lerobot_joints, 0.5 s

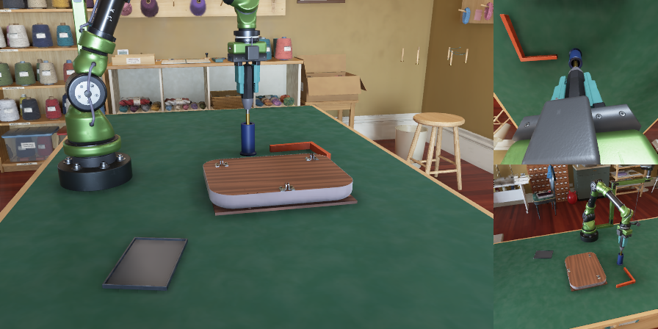R joints -14 18 5 95 -25 79 75, 398 131 188, 0 -1 -100, -98 -21 0, 32. Camera 200 -1078 375, 15 94 -32, 99 -16 -1
{"j1.pos": -14.4, "j2.pos": 18.5, "j3.pos": 5.0, "j4.pos": 94.6, "j5.pos": -24.9, "j6.pos": 79.4, "j7.pos": 75.5, "grip.pos": 34}

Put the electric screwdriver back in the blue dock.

{"j1.pos": -11.7, "j2.pos": 20.3, "j3.pos": 8.2, "j4.pos": 97.8, "j5.pos": -24.2, "j6.pos": 73.4, "j7.pos": 78.6, "grip.pos": 1}
